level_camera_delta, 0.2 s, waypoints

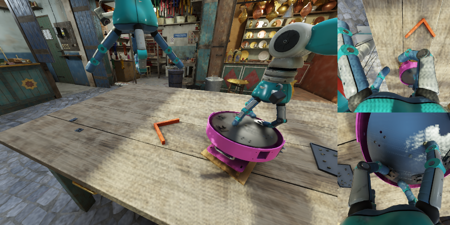R 282 195 298, -1 100 -1, -17 1 99, 29, tips 0 -22 111, 82 0 119, 0 21 110, -81 0 119. L -63 42 267, 0 100 0, -32 0 95, 29, tips 0 21 111, 96 0 109, 0 -21 111, -96 0 109. Base. Head 26 28. Camera 321, 0 48 88, 100 0 0

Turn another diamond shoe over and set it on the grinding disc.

R500502500500500500499t500500500i500500500m500500500r500500500 L500500500500500500499t500499500i500500500m500500500r500500500 E500500
